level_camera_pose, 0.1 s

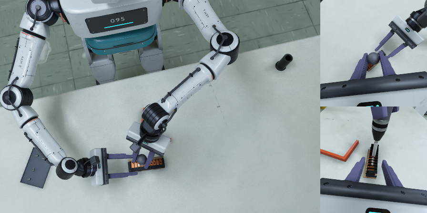R -98 1202 115, 81 57 10, 12 0 -99, 54. L -58 1073 116, -19 90 -39, -90 0 44, 35. Base. Camera 1278, 1 96 28, 100 -1 0
R476801279581557510512500401054 L485768279481590461410500544035 B500500500

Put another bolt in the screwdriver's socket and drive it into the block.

R466795280576564511514500401014 L482766279481590460410500544026
